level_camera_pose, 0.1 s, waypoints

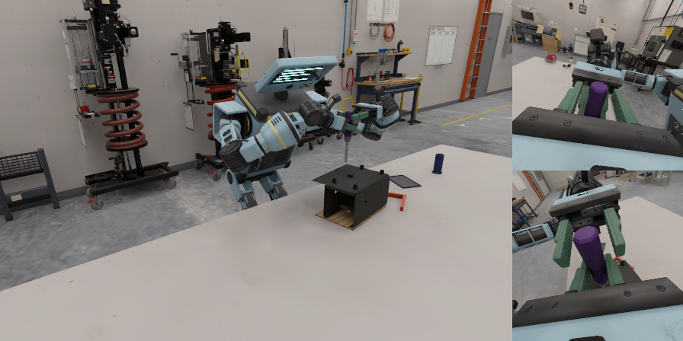R 353 282 1198, 82 37 44, 47 1 -88, 27. L 341 234 1192, -88 8 -47, -47 0 88, 54. Base. Camera 624, -1 35 94, 100 4 0
R588570549582537544547501412027 L585559548412508453453500588054 B500500500

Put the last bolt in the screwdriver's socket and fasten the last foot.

R588570549582537544547501412000 L588558550412509454454500589054
